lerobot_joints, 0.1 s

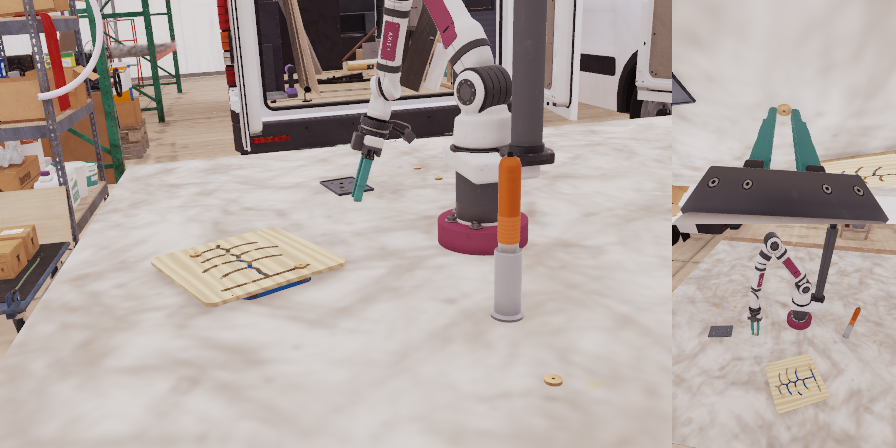R joints 65 29 134 58 20 -129, 196 -257 45, 31 -1 -95, 3 100 0, 21. Camera 439 1155 443, -13 -94 -31, -99 15 -6
{"j1.pos": 64.5, "j2.pos": 29.3, "j3.pos": 134.2, "j4.pos": 58.0, "j5.pos": 20.1, "j6.pos": -128.7, "grip.pos": 26}

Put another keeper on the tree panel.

{"j1.pos": 53.3, "j2.pos": 25.6, "j3.pos": 136.0, "j4.pos": 49.5, "j5.pos": 17.0, "j6.pos": -108.1, "grip.pos": 20}
